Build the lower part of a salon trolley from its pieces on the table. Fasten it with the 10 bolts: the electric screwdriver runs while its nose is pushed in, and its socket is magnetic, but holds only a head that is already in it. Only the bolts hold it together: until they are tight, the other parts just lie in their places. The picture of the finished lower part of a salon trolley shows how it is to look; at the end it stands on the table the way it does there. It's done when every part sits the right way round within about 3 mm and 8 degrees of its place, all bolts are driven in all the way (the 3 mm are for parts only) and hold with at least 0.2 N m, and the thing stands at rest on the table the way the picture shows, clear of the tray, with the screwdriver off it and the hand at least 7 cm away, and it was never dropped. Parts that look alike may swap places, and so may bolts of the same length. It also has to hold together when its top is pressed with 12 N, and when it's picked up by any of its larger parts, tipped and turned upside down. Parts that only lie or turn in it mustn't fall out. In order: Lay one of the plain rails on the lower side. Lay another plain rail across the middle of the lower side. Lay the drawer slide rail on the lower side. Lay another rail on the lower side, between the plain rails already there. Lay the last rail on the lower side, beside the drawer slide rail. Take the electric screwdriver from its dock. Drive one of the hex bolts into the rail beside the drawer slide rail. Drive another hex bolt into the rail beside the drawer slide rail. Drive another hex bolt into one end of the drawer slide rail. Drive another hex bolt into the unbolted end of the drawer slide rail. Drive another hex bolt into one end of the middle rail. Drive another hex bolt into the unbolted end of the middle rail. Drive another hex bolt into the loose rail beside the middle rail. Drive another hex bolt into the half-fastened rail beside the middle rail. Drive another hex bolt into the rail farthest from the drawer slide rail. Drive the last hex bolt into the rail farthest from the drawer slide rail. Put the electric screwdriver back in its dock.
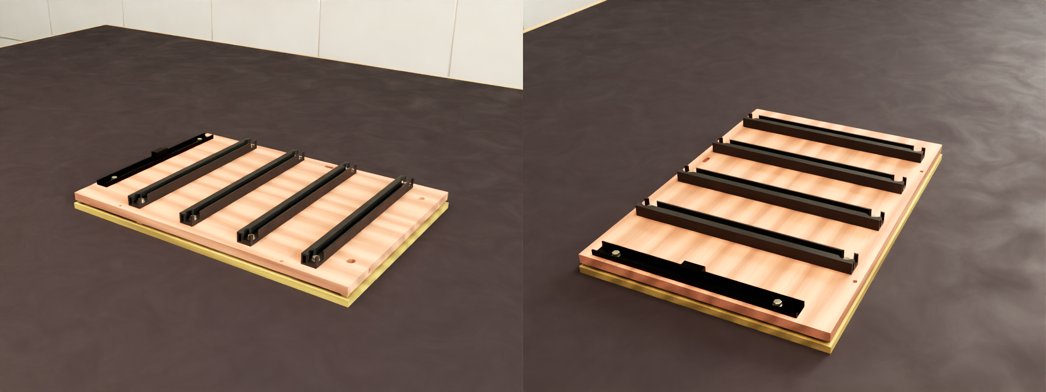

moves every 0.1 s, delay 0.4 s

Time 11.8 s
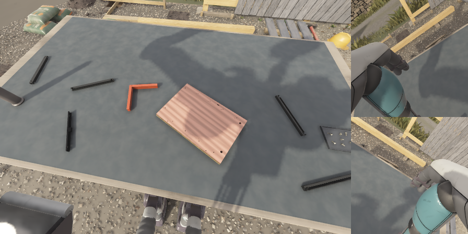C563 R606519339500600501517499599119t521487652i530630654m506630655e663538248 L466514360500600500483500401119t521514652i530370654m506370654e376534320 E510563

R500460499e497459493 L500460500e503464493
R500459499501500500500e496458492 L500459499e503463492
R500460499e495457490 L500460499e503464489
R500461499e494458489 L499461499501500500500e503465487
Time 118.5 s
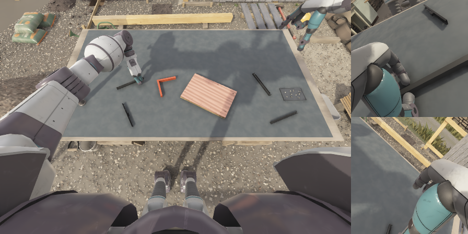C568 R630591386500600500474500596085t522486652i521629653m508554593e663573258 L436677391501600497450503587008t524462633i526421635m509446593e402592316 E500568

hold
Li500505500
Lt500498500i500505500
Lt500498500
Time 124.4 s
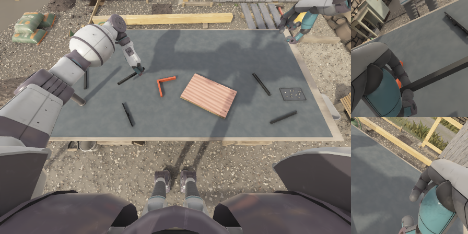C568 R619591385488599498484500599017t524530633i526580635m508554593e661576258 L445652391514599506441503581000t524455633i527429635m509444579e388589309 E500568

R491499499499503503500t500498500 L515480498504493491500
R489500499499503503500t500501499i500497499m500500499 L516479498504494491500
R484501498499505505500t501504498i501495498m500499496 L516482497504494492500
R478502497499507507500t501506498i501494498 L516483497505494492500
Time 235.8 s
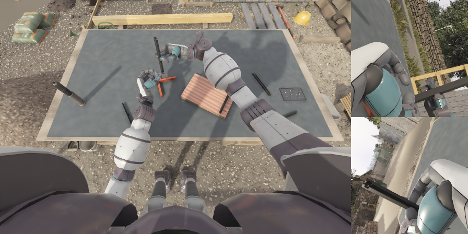C568 R479619380429494429431525567001t524542633i527572635m509556579e589618300 L474630371561488578575476438006t524461632i527424634m509446590e432647204 E500568

R515503502507498495500 L483491507503512515500i499500500
R518504499510498494500 L484493506503512515500
R521503496512497493500e520489501 L485494504503512515500
R522505493512497493500 L484496502503512515500
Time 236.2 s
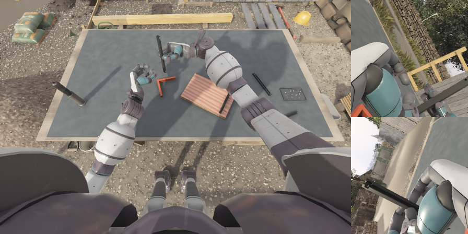C568 R483619383430495429430525567001t524542633i527572635m509556579e590616301 L468626373573498569568491427008t524462633i527422635m508446593e405641213 E500568

R522504493513497493500 L483497501502512515500
R521506493513497492500 L484498500502512515500
R521505494513496492500 L484498500503512515500
R521507494512496492500 L485501498503512515500
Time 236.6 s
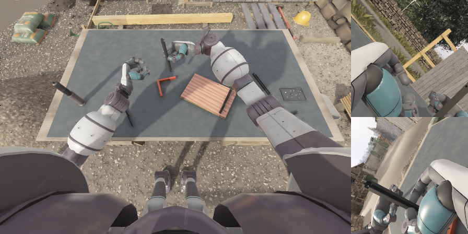C568 R490621382432511427430522568001t524542633i527572635m509556579e596613302 L462623375582512556555508417008t524462633i526422635m508446593e377627224 E500568

R520509495512497493500 L486502497503512515500
R520509496513497493500 L487502497503512515500
R521510495513496492500 L487503496502512515500
R521510495512496492500e520490494 L487503495502512515500
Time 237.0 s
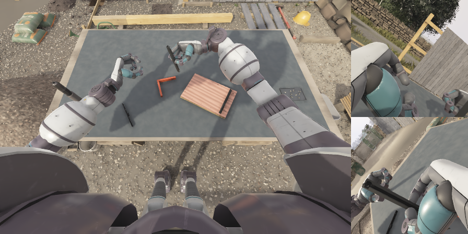C568 R501625379439534429429516569001t524542633i527572635m509556579e607609300 L455623375586531540534524409008t524462633i526422635m508446593e354603235 E500568

R521510494512497493500 L486505494503512515500
R522511492513497493500 L485507492503512515500
R522510492513497492500 L486508491502512515500
R521509493512497492500 L488507490502512515500
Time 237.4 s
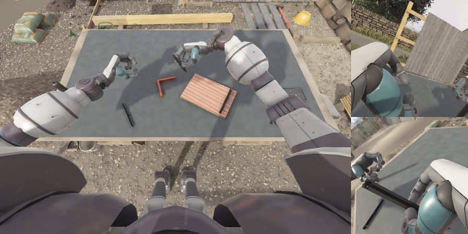C568 R508629378446551433427511568001t524542633i527572635m509556579e612607298 L450625373584546529515532406008t524462633i526422635m508446593e346589240 E500568

R520510495512497493500 L488509489502512515500e492470510
R520512495513497493500t502504499 L487511488502512515500
R521512493513496492500 L486512487503512515500
R521513492512496492500 L486511488503512515500
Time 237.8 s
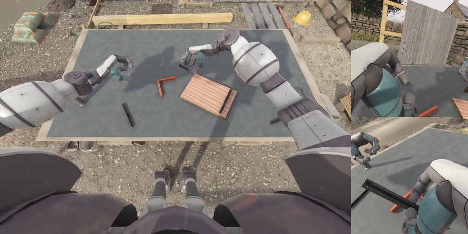C568 R519635375456570444425506566001t524542633i527572635m509556579e623603292 L443629368574565516488536408008t524462633i526422635m508446593e338569248 E500568

R521514492512497493500t501504498 L489513486502512515500
R520514493513497493500 L490514485502512515500
R521514494513497493500 L490515483503512515500
R520515493512497493500 L489516481503512515500
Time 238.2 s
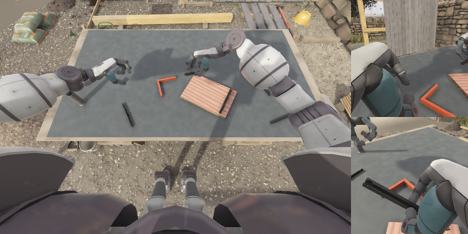C568 R529640373467584457422502563001t525542633i527572635m509556579e630601287 L437634363560579508465535413008t524462633i526422635m508446593e336560249 E500568

R520515492512497492500 L488519480502512515500
R521515491512497492500t500504499 L487521480502512515500
R521516491513497493500 L487523478502512515500
R521518490513497493500e518491479 L487523476503512515500
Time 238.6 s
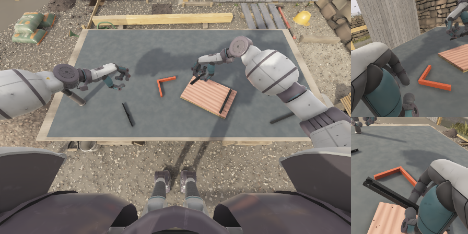C568 R538647371478593472420499560001t525542633i527572635m509556579e637599279 L431641356542591502443529423008t524462633i526422635m508446593e334555250 E500568

R519518491511497493500 L489524476503511514500
R515517493509498494500 L490524479502510513500
R509519495506499497500 L492526483501508510500
R505521498503499498500 L495527489501505507500
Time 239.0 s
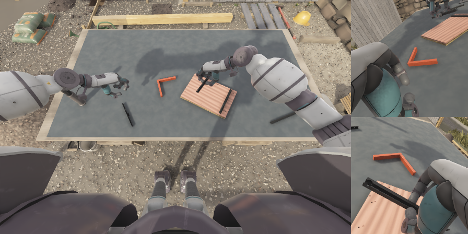C568 R547654368490599489417497556001t524542633i527572635m509556579e645596270 L425651346522598500426517435008t524462633i526422635m508446593e334553248 E500568

R502520500 L498527494500503504500
R500517501 L500524498500501502500
R499511501 L500517500
R499505501 L499510500
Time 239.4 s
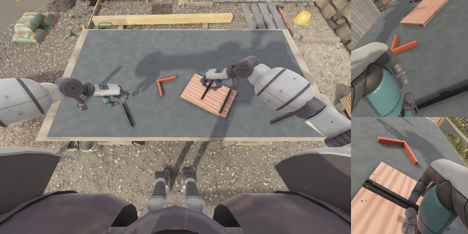C568 R553662366496600501415497553001t524542633i527572635m509556579e647596265 L420662338505600502416505446008t524462633i526422635m508446593e334554249 E500568

R499502501501500500500
hold
hold
hold
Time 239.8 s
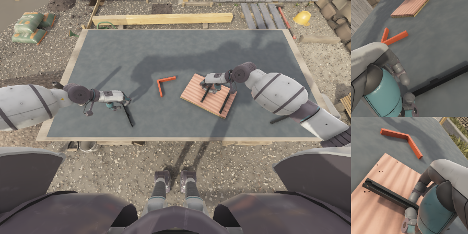C568 R553668366497600501415497553001t524542633i527572635m509556579e646598265 L420670337503600502415503447008t524462633i526422635m508446593e335557250 E500568

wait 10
Rt501504498
hold
hold
hold
hold
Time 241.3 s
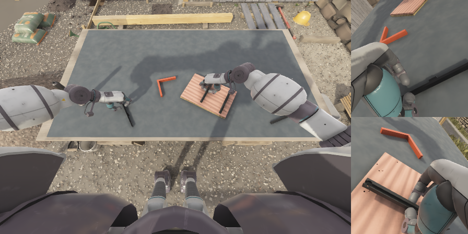C568 R553669366497600502415497553001t524542633i527572635m509556579e646598265 L420671337503600502415503447008t524462633i526422635m508446593e335558250 E500568

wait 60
Ri501495498
hold
hold
hold
hold
hold
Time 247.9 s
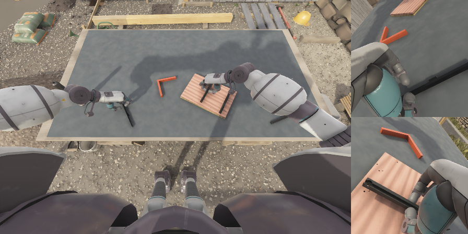C568 R553669366497600502415497553001t524542633i527572635m509556579e646598265 L420671337503600502415503447008t524462633i526422635m508446593e335558250 E500568

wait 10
Rt501504499
hold
hold
hold
hold
hold
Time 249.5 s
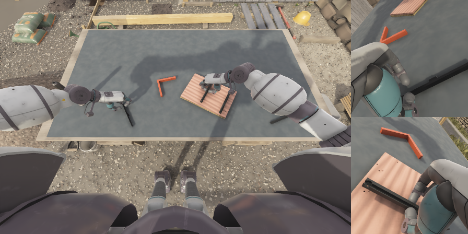C568 R553669366497600502415497553001t524542633i527572635m509556579e646598265 L420671337503600502415503447008t524462633i526422635m508446593e335558250 E500568

hold
R500502499
R501505499
R501506499501500500500
R500506499
R499505499501499500500
hold
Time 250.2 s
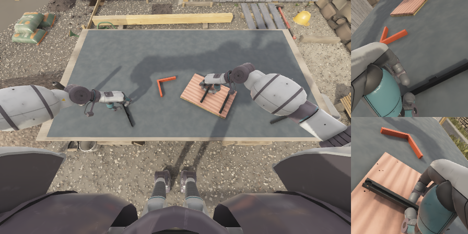C568 R553670366497600502415497553001t524542633i527572635m509556579e645599265 L420671337503600502415503447008t524462633i526422635m508446593e335558250 E500568

R500502500
R500502500
R500502500 L500501500
hold
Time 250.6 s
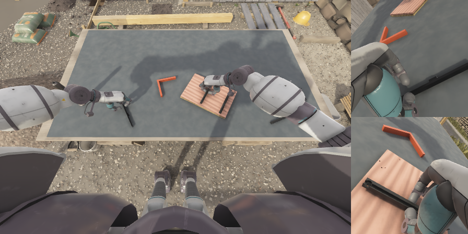C568 R553672366497600503415496552001t524542633i527572635m509556579e645599264 L420671337503600502415503447008t524462633i526422635m508446593e335558250 E500568

hold
hold
hold
hold
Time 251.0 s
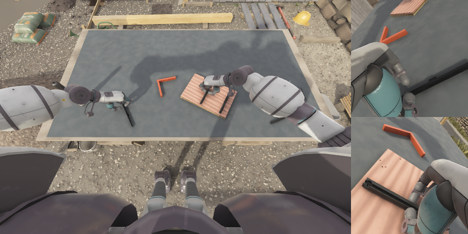C568 R553672366497600503415496552001t524542633i527572635m509556579e645600264 L420671337503600502415503447008t524462633i526422635m508446593e335558250 E500568

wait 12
Ri501496498
hold
hold
hold
hold
hold
hold
hold
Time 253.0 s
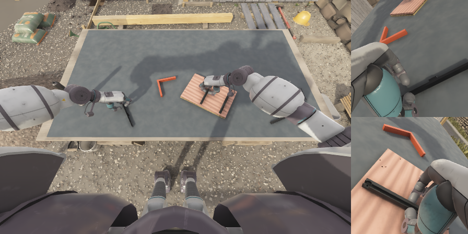C568 R553672366497600503415496552001t524542633i527572635m509556579e645600264 L420671337503600502415503447008t524462633i526422635m508446593e335558250 E500568

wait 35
Ri500496498
hold
hold
hold
hold
hold
hold
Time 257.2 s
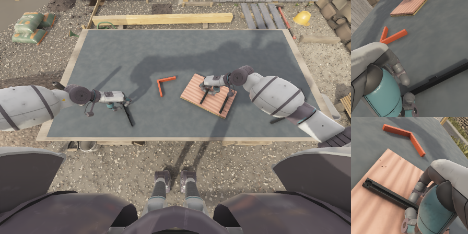C568 R553672366497600503415496552001t524542633i527572635m509556579e645600264 L420671337503600502415503447008t524462633i526422635m508446593e335558250 E500568

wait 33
Rt500503499i500498499
Rt500501500i500499500
Rt500499500i500501500
hold
Rt500499500i500501500
Rt500499500i500501500
Rt500497500i499503500
Rt500497500
hold
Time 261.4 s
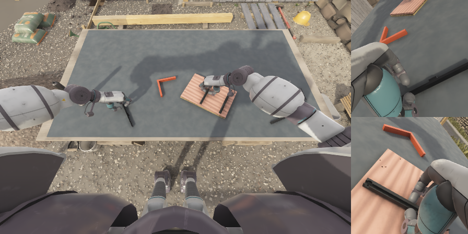C568 R553672366497600503415496552003t524541633i527573636m509556579e645600264 L420671337503600502415503447008t524462633i526422635m508446593e335558250 E500568

Rt501500500i500501500
Rt500501500
Rt500501500
hold
